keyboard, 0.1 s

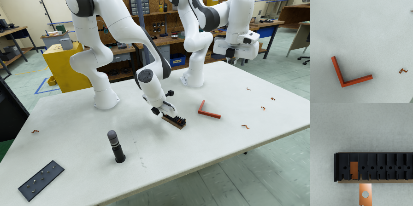R 13 519 626, 25 94 25, 70 0 -71, 0. L 381 290 732, 12 98 12, 70 0 -71, 12. Camera 1360, -4 59 81, 100 7 0

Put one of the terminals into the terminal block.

R> f4
